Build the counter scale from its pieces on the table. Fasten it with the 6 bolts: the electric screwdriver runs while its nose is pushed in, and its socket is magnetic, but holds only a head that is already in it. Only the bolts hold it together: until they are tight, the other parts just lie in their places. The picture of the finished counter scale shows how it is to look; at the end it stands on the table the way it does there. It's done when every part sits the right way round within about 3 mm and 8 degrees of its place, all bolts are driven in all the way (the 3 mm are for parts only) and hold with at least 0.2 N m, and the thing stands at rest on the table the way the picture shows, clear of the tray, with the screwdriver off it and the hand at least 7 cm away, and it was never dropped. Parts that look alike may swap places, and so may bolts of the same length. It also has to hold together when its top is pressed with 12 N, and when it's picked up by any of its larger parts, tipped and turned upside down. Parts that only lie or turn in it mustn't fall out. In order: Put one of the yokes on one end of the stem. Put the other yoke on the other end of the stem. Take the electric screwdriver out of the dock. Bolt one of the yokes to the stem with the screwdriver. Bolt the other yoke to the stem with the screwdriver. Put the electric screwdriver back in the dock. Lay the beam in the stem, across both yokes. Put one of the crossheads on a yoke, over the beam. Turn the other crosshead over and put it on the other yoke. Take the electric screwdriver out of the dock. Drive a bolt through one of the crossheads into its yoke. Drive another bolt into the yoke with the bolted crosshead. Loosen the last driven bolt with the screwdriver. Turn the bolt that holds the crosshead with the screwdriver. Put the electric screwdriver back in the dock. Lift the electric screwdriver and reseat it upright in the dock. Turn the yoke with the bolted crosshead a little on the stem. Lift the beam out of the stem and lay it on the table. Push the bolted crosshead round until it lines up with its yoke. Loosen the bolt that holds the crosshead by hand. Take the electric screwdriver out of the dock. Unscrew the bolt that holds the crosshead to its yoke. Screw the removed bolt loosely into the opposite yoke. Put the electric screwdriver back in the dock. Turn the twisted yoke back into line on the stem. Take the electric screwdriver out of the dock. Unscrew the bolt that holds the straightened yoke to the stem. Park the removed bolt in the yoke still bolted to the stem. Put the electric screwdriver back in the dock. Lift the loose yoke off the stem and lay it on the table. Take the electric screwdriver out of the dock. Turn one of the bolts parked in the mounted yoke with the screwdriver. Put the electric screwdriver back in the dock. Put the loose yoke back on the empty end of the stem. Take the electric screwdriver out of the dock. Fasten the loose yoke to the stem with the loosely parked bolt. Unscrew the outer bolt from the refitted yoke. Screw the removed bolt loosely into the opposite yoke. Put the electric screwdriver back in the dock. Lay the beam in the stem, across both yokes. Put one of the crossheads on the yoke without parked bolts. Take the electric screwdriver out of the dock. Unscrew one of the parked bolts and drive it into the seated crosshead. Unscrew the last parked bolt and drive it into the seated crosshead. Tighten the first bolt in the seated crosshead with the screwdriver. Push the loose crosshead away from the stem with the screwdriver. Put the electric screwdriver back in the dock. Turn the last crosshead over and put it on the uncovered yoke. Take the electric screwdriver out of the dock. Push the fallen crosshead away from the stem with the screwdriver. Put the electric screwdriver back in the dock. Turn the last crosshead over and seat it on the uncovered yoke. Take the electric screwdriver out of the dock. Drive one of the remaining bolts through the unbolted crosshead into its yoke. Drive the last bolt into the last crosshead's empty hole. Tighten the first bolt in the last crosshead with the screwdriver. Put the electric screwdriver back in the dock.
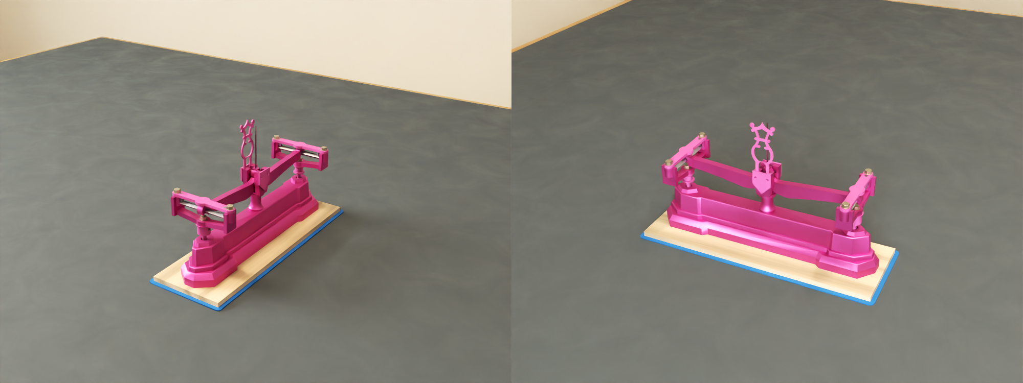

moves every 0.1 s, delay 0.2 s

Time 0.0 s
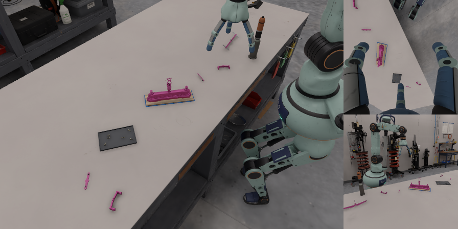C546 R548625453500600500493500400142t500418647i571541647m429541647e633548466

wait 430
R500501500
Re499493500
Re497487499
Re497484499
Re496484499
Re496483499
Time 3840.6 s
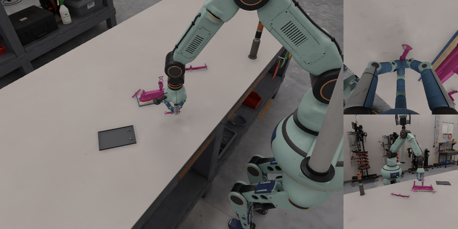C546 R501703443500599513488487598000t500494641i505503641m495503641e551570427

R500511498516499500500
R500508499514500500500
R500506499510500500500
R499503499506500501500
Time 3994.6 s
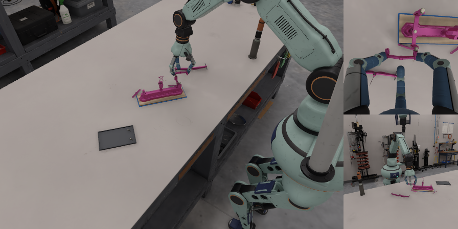C546 R506692502493600494402495518044t500459646i534522646m492505640e562578459

Rt499519495
Rt499519495
R500500500499499501500t499519495
R500500500499499502500t499519495
R500501500499500503500t499519495
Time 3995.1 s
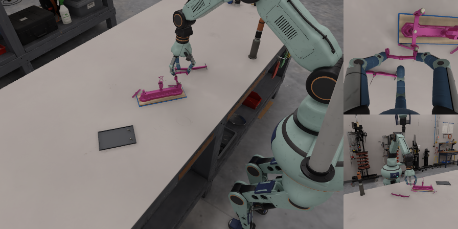C546 R506692502493600494402494518044t500459646i534522646m492505640e562578459

R501501500499500503500t499519495
Rt499519495
R500500500500500501500t499518495i486477493
Rt499518495
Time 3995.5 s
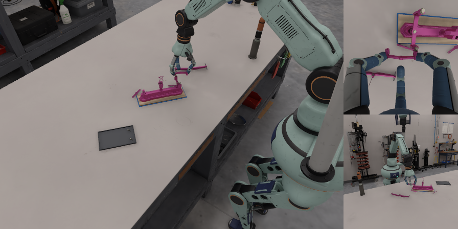C546 R506693503489599493402491518044t500460646i534522646m492505640e563578459

Rt499518495
Rt499519495i486478493
Rt499518495
Rt499518495
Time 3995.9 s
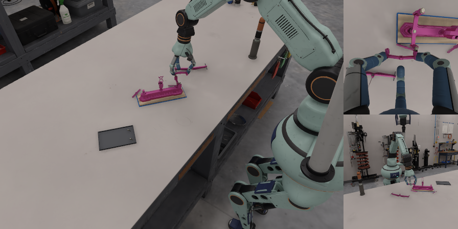C546 R506693503489599493402490518044t500460646i534522646m492505640e563578459

Rt499518495
Rt499518495
Rt499518495
Rt499518495
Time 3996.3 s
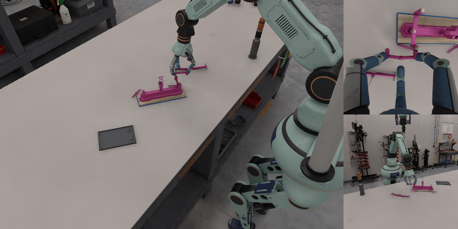C546 R506693503489599493402490518044t500460646i534522646m492505640e563578459

Rt499518495
R500500499500500501500t499518495
R501500499499500502500t499518495
R501501500499500502500t499518495
R501501500499500503500t499518495
Rt499518495
Rt499518495
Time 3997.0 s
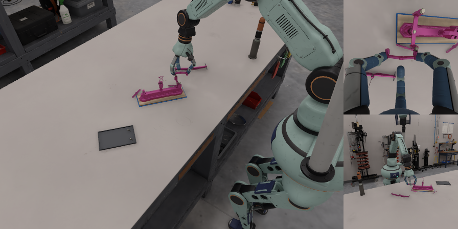C546 R506693502486599492402488518044t500460646i534522646m492505640e564577460

R500500500500499501500t499518495i485478493
Rt499518495
Rt499518495
Rt499518495
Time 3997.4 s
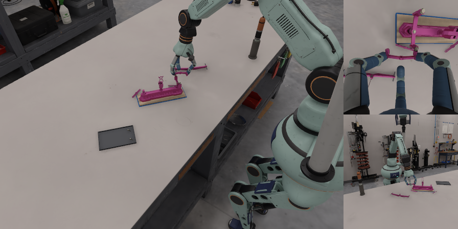C546 R506693502484598491403486518044t500460646i534522646m492505640e564577460

Rt499518495
Rt499518495
Rt499518495
Rt499518495
Rt499518495
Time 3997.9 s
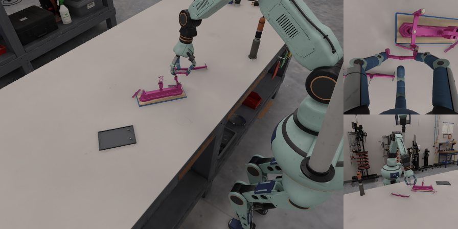C546 R506693503484598491403486518044t500460646i534522646m492505640e564577460

Rt499518495
Rt499518495
Rt499518495
Rt499518495
Rt499518495
Rt499518495
Rt499518495
Rt499518495
Rt499518495
Rt499518495
Rt499518495i484479493
Rt499518495
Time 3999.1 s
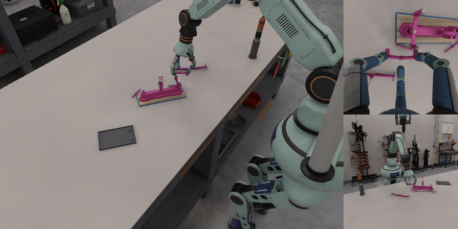C546 R506693503484598491403486518044t500460646i534522646m492505640e564577460

Rt499518495
Rt499518496
Rt499518496
hold
Rt499518495
Rt499518495
Rt499518495
